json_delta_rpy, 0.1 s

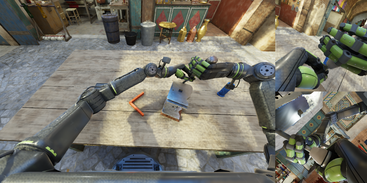R 488 -253 296, 83 56 3, -55 81 -20, 0, tips 15 42 123, 21 49 124, 6 44 122, -12 47 122, -27 48 109. L 471 -278 213, -45 -78 -43, -80 57 -21, 0, tips 17 -44 123, 25 -51 125, 7 -47 123, -10 -43 56, -22 -42 51. Base. Head 0 50. Camera 99 -4 560, 64 0 -77, 0 -100 0

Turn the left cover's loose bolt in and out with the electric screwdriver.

{"left": {"thumb": {"thumb_x": -0.5, "thumb_y": 2.6, "thumb_z": 0.3}, "index": {"index_x": 0.4, "index_y": -2.1, "index_z": 0.0}, "middle": {"middle_x": 0.2, "middle_y": -2.1, "middle_z": 0.3}}}
